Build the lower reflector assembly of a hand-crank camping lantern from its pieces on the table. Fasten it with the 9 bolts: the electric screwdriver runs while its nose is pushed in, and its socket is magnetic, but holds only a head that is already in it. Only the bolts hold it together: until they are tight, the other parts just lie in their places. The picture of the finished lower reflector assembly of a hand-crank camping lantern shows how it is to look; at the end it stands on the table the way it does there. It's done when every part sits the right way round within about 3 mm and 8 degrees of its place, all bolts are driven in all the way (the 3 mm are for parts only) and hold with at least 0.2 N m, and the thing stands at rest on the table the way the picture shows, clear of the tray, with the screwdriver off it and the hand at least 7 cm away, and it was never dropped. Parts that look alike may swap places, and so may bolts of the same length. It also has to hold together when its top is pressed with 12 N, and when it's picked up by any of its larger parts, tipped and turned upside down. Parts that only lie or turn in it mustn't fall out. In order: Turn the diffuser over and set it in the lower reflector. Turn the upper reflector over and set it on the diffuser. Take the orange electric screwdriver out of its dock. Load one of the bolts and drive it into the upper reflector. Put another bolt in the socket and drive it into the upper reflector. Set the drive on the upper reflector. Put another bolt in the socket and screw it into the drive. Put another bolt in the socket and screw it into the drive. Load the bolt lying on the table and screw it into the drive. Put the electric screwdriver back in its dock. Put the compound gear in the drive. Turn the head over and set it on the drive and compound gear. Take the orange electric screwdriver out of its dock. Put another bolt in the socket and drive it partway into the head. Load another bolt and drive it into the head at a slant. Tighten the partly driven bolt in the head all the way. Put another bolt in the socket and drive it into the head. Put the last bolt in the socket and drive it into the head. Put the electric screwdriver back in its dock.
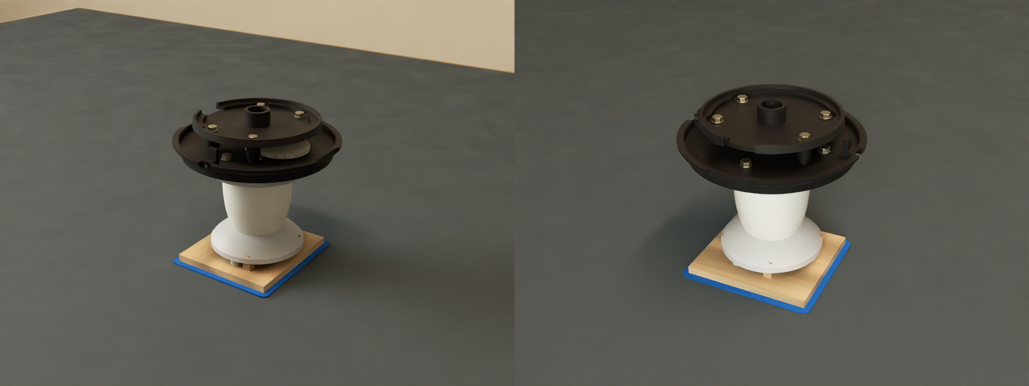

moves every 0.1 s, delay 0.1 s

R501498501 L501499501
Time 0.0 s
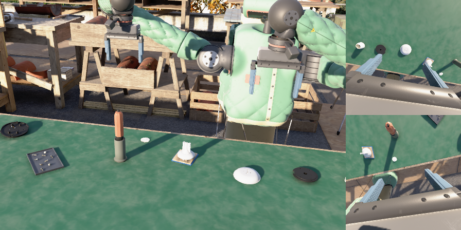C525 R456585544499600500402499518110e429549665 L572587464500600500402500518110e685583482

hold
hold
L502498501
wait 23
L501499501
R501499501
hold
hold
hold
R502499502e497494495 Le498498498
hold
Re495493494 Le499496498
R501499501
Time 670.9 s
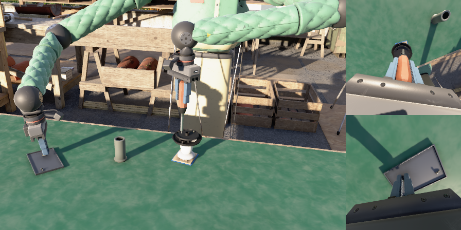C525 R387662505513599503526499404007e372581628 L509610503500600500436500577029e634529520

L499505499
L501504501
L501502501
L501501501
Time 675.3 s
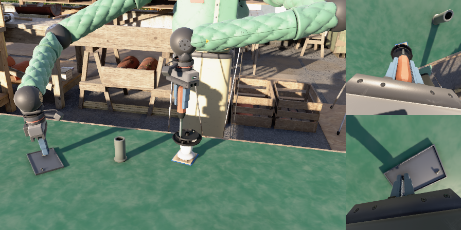C525 R387662505513599503526499404007e372581628 L508614503500600500436500577029e632532520

L503499502
L503499503
L501499503
L499499502
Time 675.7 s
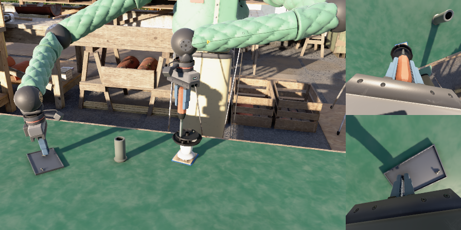C525 R387662505513599503526499404007e372581628 L509614503499600499436500577029e633532521

L498499500
L499498499
L500498499
L502498499
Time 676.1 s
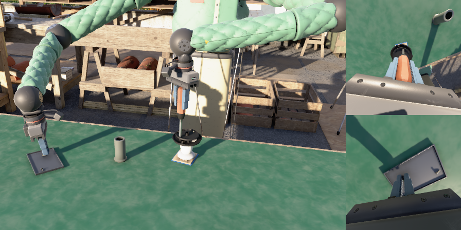C525 R387663505513599503526499404007e372581628 L508614503500600500436500577029e632532520

L503498500
L502498501
L501499502
L500498502
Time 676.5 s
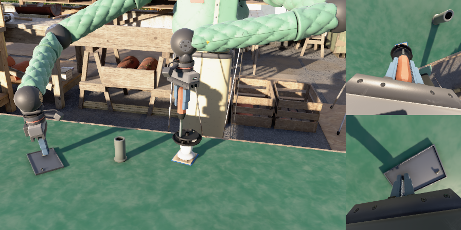C525 R387662505513599503526499404007e372581628 L508614503499600500436499577029e633533521

L499498501
hold
L501498500
L502499500
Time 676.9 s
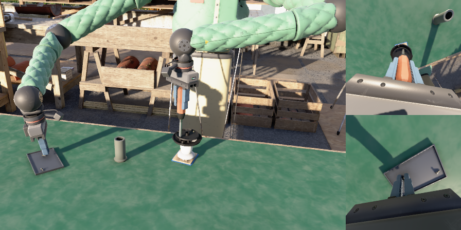C525 R387663505513599503526499404007e372581628 L508614503500600500436500577029e632532520

L503499500
L502499501
hold
hold
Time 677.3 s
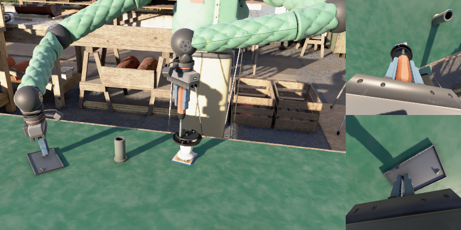C525 R387662505513599503526499404007e372581628 L508614503499600500436499577029e633533521

hold
hold
hold
hold
